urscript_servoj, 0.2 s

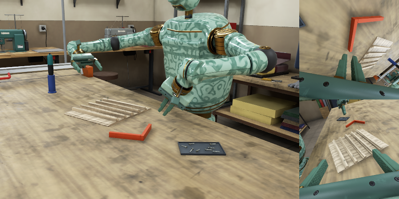R joints 75 66 -64 83 -61 90 -112, 534 -277 166, 0 92 -40, 100 0 0, 110. L joints 86 70 -78 88 -85 86 15, 531 334 104, 5 -61 -79, 46 -68 56, 12. Torso joints 212. Base. Camera 1206 1175 439, -57 -78 -26, -81 58 2
servoj([1.3127, 1.1462, -1.1216, 1.4503, -1.0723, 1.5637, -1.9630]) # right
rq_move(0) # right
servoj([1.5072, 1.2143, -1.3555, 1.5435, -1.4817, 1.5001, 0.2617]) # left
rq_move(228) # left
set_torso([0.212])
set_base([0.000, 0.000, 0.0000])

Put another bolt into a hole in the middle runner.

servoj([1.5459, 1.2391, -1.3797, 1.4342, -1.5463, 1.6176, 0.4120]) # left
